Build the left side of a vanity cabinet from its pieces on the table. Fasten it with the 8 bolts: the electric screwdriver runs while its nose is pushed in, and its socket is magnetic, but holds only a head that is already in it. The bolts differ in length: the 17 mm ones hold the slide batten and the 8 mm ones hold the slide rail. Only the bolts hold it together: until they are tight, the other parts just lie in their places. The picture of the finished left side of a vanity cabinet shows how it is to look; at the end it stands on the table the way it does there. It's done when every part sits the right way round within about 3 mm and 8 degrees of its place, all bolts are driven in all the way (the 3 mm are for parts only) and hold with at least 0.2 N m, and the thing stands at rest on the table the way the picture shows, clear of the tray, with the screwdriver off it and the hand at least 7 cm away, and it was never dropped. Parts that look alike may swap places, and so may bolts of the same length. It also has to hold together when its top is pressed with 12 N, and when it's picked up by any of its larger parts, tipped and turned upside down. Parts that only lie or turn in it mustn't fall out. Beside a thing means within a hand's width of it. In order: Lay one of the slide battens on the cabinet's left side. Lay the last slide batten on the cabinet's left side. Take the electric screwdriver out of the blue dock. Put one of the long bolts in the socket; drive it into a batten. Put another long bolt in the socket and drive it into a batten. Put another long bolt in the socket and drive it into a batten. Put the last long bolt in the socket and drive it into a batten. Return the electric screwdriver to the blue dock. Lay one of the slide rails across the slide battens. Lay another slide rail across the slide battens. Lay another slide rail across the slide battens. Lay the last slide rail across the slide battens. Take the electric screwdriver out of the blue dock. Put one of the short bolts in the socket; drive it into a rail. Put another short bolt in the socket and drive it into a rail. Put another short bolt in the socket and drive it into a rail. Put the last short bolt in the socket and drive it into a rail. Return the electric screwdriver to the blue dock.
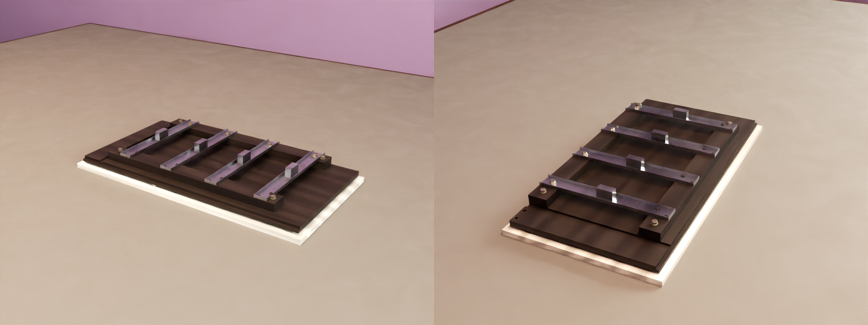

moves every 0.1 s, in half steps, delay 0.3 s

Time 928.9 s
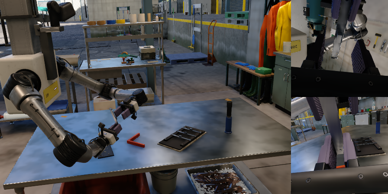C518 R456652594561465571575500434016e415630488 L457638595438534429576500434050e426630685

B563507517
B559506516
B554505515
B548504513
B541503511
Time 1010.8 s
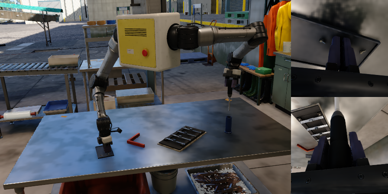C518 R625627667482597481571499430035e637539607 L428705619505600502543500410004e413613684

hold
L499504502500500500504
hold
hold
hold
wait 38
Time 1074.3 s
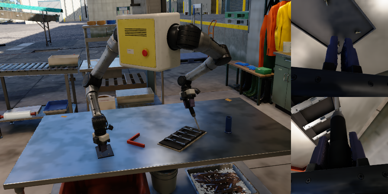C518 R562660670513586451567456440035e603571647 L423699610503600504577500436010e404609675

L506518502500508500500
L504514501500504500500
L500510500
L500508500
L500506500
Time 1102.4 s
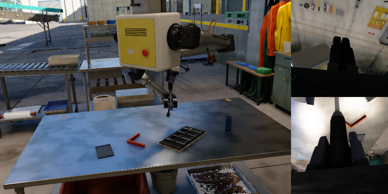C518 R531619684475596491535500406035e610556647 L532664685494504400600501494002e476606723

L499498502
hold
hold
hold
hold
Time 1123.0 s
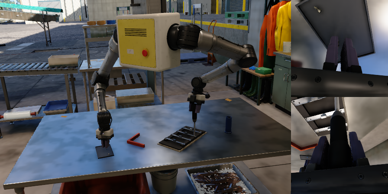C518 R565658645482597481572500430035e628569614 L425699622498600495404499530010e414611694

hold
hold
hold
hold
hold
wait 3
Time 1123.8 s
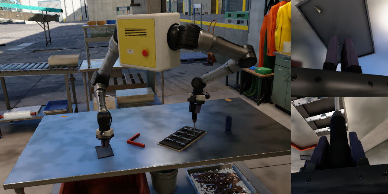C518 R565659645482596481572500430035e628569614 L425699622498600495404499530010e414611694

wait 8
R500504500
R500506500
hold
R500508500
hold
hold
hold
R500506500
hold
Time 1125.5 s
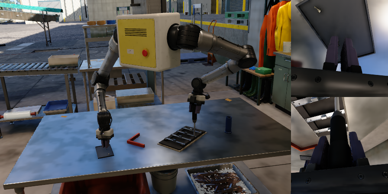C518 R565659645482596481572500430035e628570614 L425699622498600495404499530010e414611694

hold
hold
hold
hold
hold
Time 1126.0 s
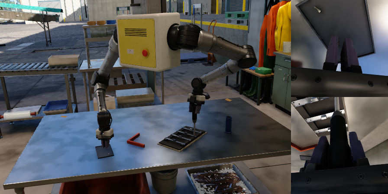C518 R565659645482596481572500430035e628570614 L425699622498600495404499530010e414611694

R501506498
hold
hold
R500506500
hold
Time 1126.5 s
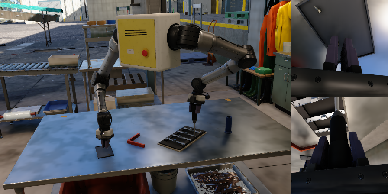C518 R565660645482596481572500430035e628570614 L425699622498600495404499530010e414611694

hold
hold
hold
hold
R499506497
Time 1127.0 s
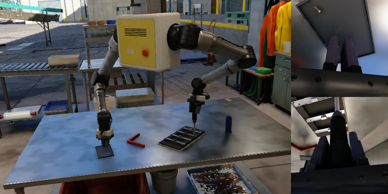C518 R565660645482596481572500430035e628570614 L425699622498600495404499530010e414611694

hold
R500506500
hold
hold
hold
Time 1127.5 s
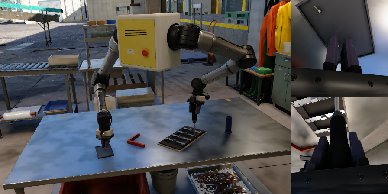C518 R565660645482596481572500430035e628570614 L425699622498600495404499530010e414611694

hold
hold
R499506497
hold
hold
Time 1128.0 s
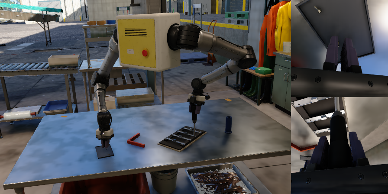C518 R565660645482596481572500430035e628570614 L425699622498600495404499530010e414611694

R500506500
hold
hold
hold
hold
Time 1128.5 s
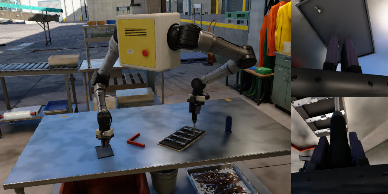C518 R565660645482596481572500431035e628570614 L425699622498600495404499530010e414611694

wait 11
R497502501501500498500
R492500504498498495500
R485500514489494488500
R477502524483492483500
R472504526479494480500
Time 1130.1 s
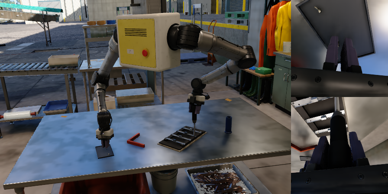C518 R564660646483596480572499430035e628570614 L425699622498600495404499530010e414611694

R470506525480498478500
R472508526480500478500e441512571
R474508525481500481500
R476508521483500481500
R479506518486500485500 L501500498
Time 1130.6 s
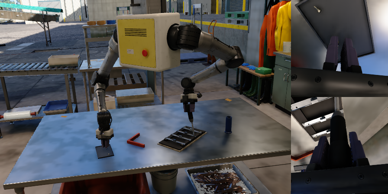C518 R557661652500593463572475436035e617573631 L425699622497600495404499530010e414611694

R487500512491500490500
R494492506496500494500
R499486504
R499484504
R499490502
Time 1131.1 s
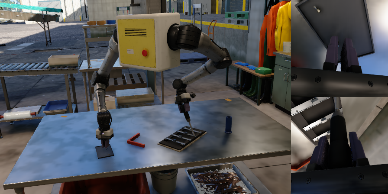C518 R552662657512587451568457440035e604576644 L425699622497600495404499530010e414611694

R500496500
hold
hold
hold
hold
hold
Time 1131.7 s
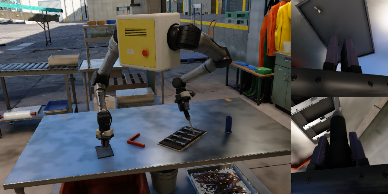C518 R552660657513586452567456440035e604575644 L425699622498600495404499530010e414611694

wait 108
L500504500500502500500
L499510497500506500500
L498518495500510500500
L497522497500512500500
L498520499500508500500
L498514499
L499510497
L500508500
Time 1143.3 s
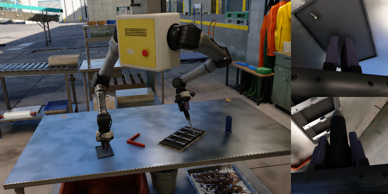C518 R552660657513586452567456440035e604575644 L424702621497600495407499536010e416613692

hold
L500502500
L500500500500500500497
L500500500
hold
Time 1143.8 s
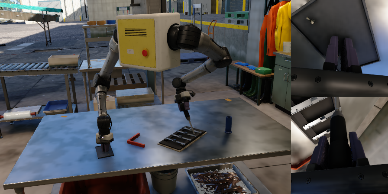C518 R552660657513586452567456440035e604575644 L424705621497600495407499537010e417614691

hold
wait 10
L501500503
L501500504
L502500505
hold
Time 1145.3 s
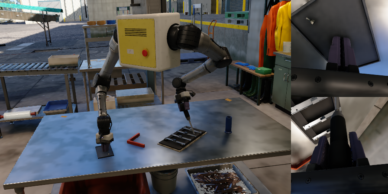C518 R552660657513586452567456440035e604575644 L424705621497600495407499537004e417614691

L501502503
hold
hold
L502502501500500500497
hold
hold
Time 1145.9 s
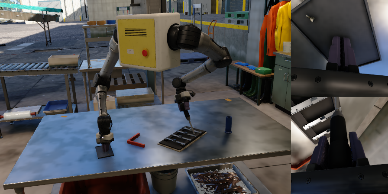C518 R552660657513586452567456440035e604575644 L424705622497600495407499537004e417613691

L499504502500500500504
L499504502500500500504
hold
hold
hold
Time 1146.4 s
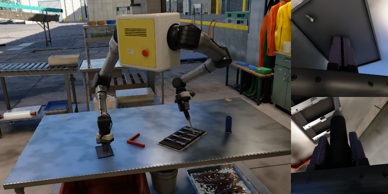C518 R552660657513586452567456440035e604575644 L425705622497600495407499537002e417613691

hold
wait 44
R500496500 L500502500
R500490500 L502496501
R499478504 L502488501
R497462509501496503500 L505478504501502498500
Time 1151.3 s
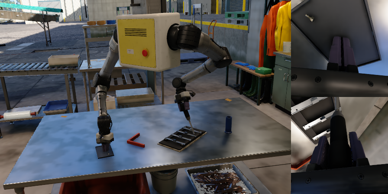C518 R552660657513586452567456440035e604575644 L424705622497600495407499537002e417613691

R490450518502490507500e507466511 L515472512502504494500
R481440529504484514500 L540470525504508489500e507490528
R473432539507480517500 L561472538507514481500
R470430543508478520500 L575474545509518475500
R468428544508476520500 L581476547512518472500
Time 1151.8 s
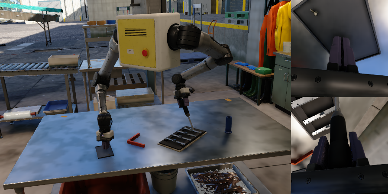C518 R551652659512587453571459442035e605570646 L426701623499600495408501538002e416612694

R468430544509476518500e493458519 L583476548512518472500
R470430544510474519500 L584476551514518473500e522492535
R469432546510474519500 L582476550514518473500
R470434544510474519500 L581476547514518473500
R470436543511474517500 L578474549516518474500
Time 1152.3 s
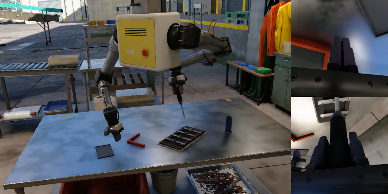C518 R542633671506592462587477457035e605559650 L446694635520598502417516553002e419609703

R474444538510478514500 L578476549518518472500e522494527
R479460529509482512500 L579474547520516473500
R486476521506488508500 L579474547519516475500
R494492511502494505500 L577474546519516475500
R499502504 L576474548519514475500e526494524
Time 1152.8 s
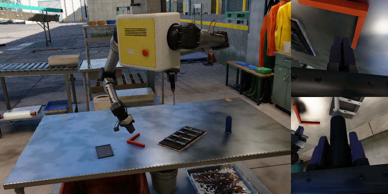C518 R534616682498596472597495478035e603551654 L468687649545589510433526569002e425607712

L575474545521514476500
L573474545523514476500
L571474544523512476500
L571474544523510476500e530496517
L571474544523510476500
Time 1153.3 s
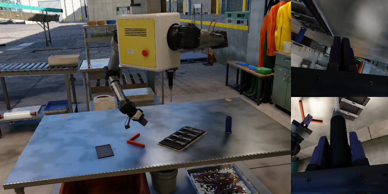C518 R533614685496596474599500484035e602551655 L489680662566573518450525583002e431605718

L571474544525510477500
L570476543525510477500
L568476541525508477500e536500513
L565476540524506479500
L560476534521504482500
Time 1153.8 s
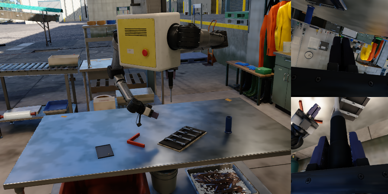C518 R533614685496596474599500484035e602551655 L509673674582551524464514592002e439604722

L552478527515502488500
L540482518508502494500
L528488512
L515492505
L506496500
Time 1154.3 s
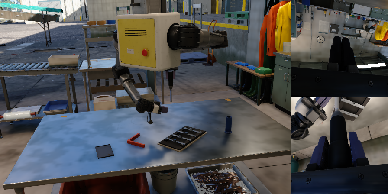C518 R533614685496596474599500484035e602551655 L526667684591531528471501596002e447604725

hold
hold
hold
hold
hold
hold
